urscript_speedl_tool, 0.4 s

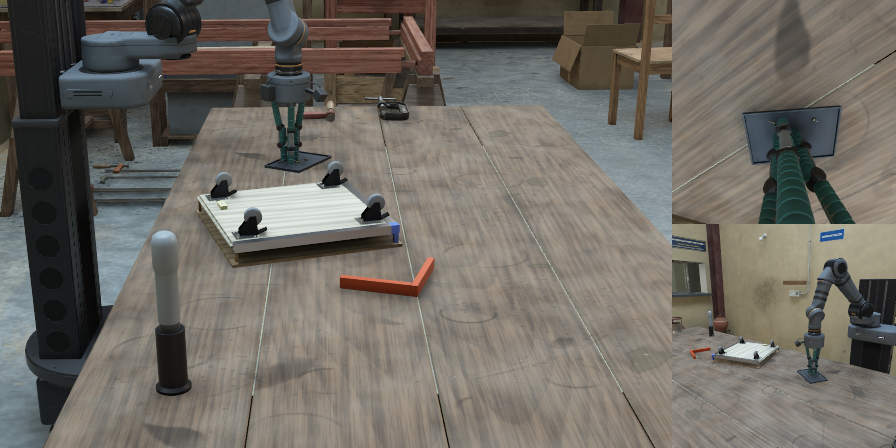R -113 632 2303, -1 100 0, -17 0 99, 15. Base. Camera 649, 0 33 94, 100 1 0

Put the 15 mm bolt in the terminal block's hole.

speedl(in_tool([-0.010, -0.007, 0.005, 0.00, 0.00, 0.00]), a=5)
rq_move(225)
set_base([0.000, 0.000, 0.000])
